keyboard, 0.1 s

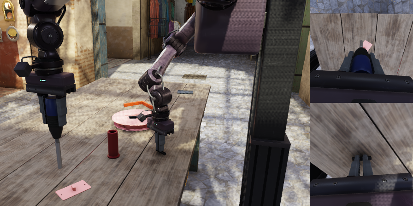R 24 485 971, 0 100 0, -64 0 77, 7. L -252 245 640, 0 100 0, -94 0 33, 37. Base. Camera 1273, 0 30 96, 100 -1 0

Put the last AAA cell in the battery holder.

R> f1 z2 L> x37
